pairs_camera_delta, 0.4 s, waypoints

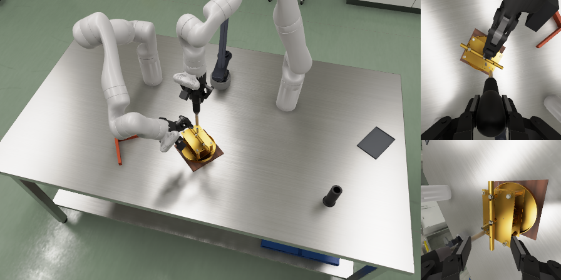R -101 -30 1316, 51 4 86, -62 72 33, 60. L -52 -162 1246, -1 49 87, -90 -38 20, 34. Camera 1235, -1 -56 -83

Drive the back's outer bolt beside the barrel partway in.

R: position x=+0 y=+0 z=+0 rotation rx=+0.0 ry=+0.1 rz=+0.2 | L: position x=+0 y=+0 z=+0 rotation rx=-0.2 ry=-2.0 rz=-3.6 grip=-10
